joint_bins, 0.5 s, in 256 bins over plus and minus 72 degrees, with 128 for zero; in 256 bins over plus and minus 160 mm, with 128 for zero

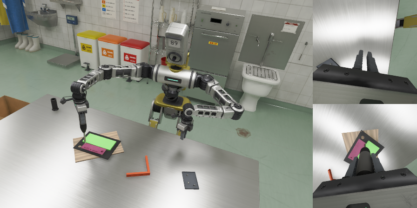R joints 99 46 -95 49 -86 95 -132, 555 -433 209, 0 0 -100, -72 -70 0, 38. L joints 77 45 -83 119 -100 92 -42, 371 151 105, 0 0 -100, -91 42 0, 13. Torso joints 364. Base. Camera 1426 184 986, -83 -18 -53, -26 96 9

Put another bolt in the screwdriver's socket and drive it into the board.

131 127 128 125 128 131 127 64 128 128 128 128 128 128 128 30 128 128 128 128
